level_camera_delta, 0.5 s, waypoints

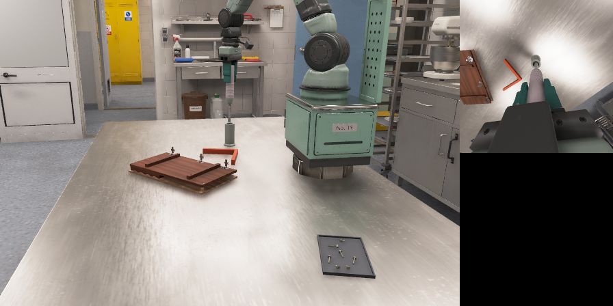R 1 179 1573, -2 100 1, 49 0 87, 32. Camera 443, 0 29 96, 100 0 0

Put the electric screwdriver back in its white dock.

R500563500501498498468
